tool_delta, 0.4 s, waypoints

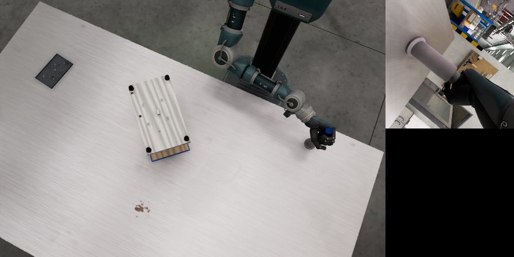R 501 1181 289, 5 13 -99, 98 16 7, 0, tips 35 63 103, 20 38 69, 5 37 69, -9 34 67, -22 33 65. Base. Camera 1310, 1 95 31, 100 -1 0

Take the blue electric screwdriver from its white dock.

R487497498500500500500t500502498i500507489m501506488r499506486l501507483 B500500500
